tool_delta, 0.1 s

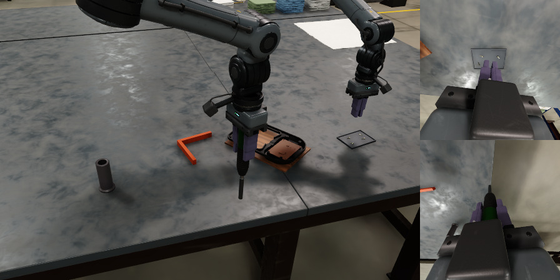R 83 523 728, 0 100 0, 52 0 -86, 31. L 520 659 1150, 1 100 0, 96 -1 27, 6. Base. Camera 758, 0 56 83, 100 0 0

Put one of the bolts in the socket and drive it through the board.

R500500499500500500469 L500500500500500500502
